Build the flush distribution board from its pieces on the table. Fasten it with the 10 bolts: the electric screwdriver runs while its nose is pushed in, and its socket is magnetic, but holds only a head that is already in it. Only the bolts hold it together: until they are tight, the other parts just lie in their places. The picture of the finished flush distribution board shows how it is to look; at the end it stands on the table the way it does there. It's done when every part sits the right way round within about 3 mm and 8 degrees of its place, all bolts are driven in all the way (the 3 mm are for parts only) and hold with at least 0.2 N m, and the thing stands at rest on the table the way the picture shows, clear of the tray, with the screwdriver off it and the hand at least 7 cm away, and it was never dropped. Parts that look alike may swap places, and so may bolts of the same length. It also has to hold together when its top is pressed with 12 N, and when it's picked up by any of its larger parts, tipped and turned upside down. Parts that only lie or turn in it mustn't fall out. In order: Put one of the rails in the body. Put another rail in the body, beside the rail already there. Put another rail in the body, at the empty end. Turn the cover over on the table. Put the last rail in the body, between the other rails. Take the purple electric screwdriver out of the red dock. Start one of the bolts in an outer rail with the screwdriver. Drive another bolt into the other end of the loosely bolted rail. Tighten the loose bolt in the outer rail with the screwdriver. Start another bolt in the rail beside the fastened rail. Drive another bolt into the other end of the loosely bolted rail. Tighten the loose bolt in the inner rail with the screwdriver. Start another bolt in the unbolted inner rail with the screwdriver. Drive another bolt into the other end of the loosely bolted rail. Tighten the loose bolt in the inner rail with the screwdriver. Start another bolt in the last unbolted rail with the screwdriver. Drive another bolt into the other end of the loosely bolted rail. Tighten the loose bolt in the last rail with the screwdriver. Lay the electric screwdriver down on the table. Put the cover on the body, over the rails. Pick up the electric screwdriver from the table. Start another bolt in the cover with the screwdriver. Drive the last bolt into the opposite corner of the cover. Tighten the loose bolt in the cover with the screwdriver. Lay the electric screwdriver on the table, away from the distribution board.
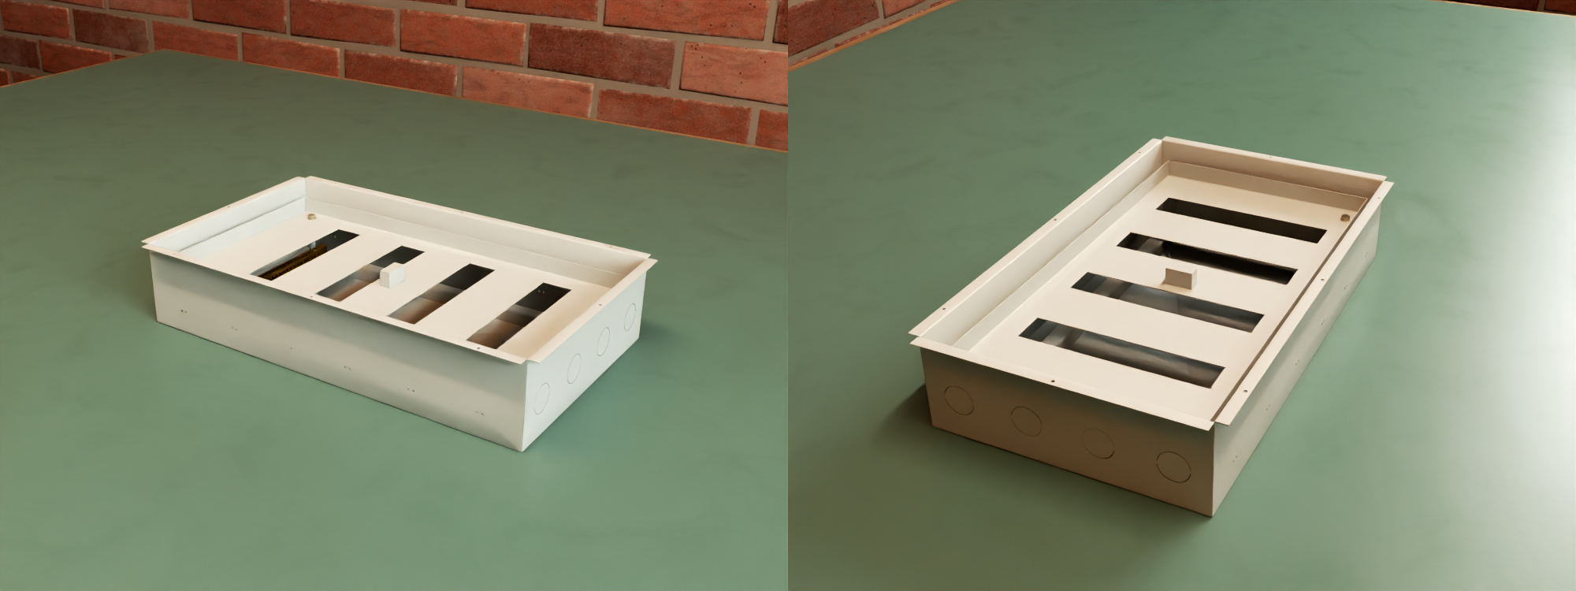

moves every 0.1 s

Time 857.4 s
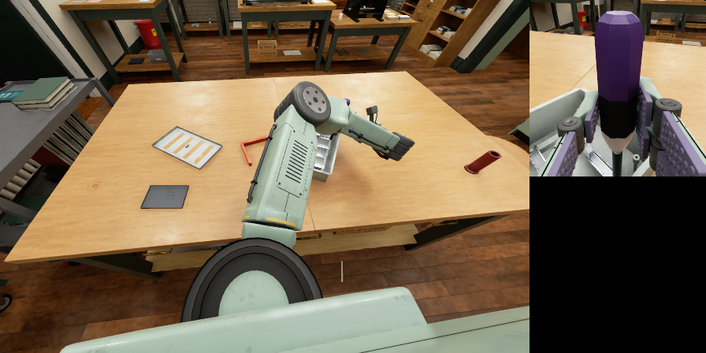C553 R578611408463521590592500538030e521560339 E492554

hold
hold
hold
hold
hold
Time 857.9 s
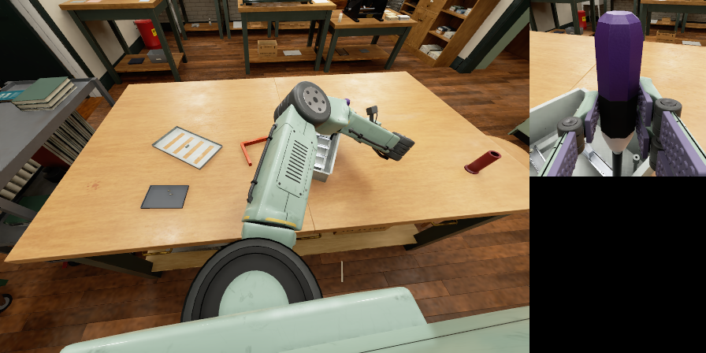C553 R578611408463521590592500538030e521560339 E492554

hold
R500503500
R500501500500500500500
R500500500500498500500
R500499500500497500500
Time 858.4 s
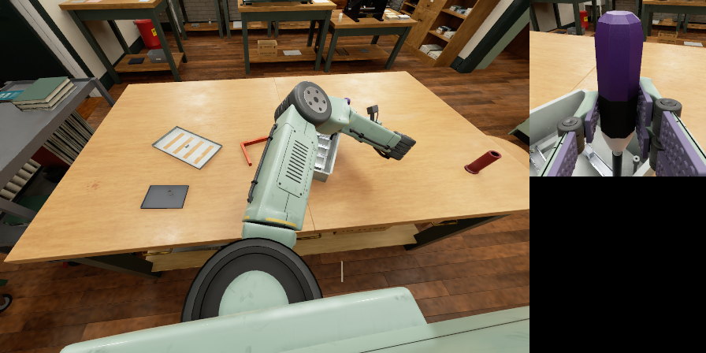C553 R578610408461520590592500540030e521560339 E492554

R500499499500497500500
R500497499
R500495500
R500491500
R500491499
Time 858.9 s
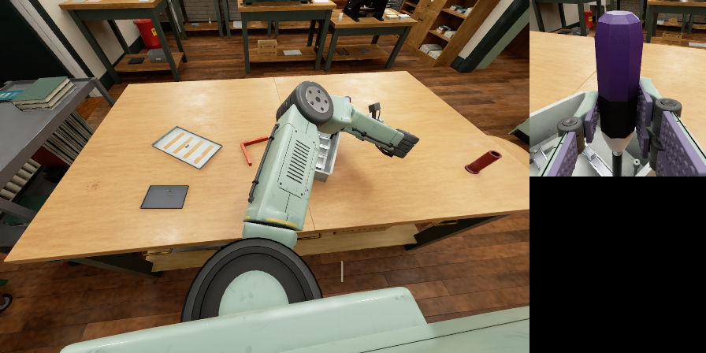C553 R578608408459521589591500542030e522559338 E492554

hold
hold
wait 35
R499498500
R499491500
R497485502
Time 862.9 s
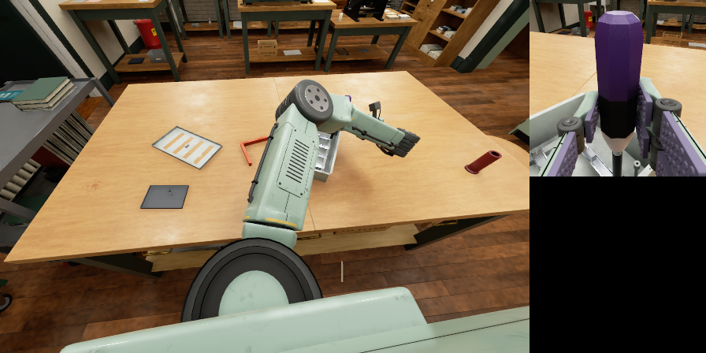C553 R578607407459521589591500542030e521558338 E492554

R485485507500503500500
R470490512500506500500e465481502
R458495517500508500500
R454498518500508500500e445488502
R455501518500508500500e441501502
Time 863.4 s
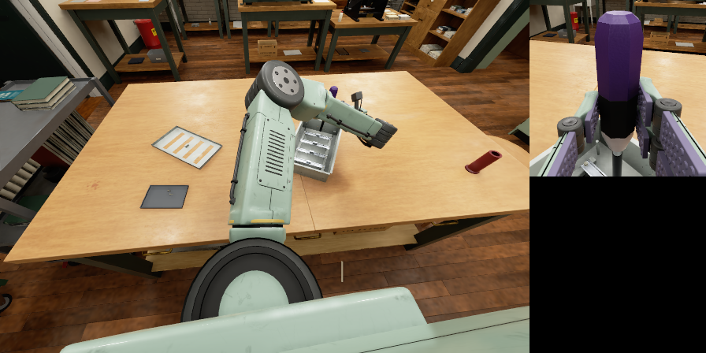C553 R563602414469521593595500532030e502550339 E492554

R459501517500508500500e442510501
R471501512500506500500
R482501507
R493502503
R498501501500501500500
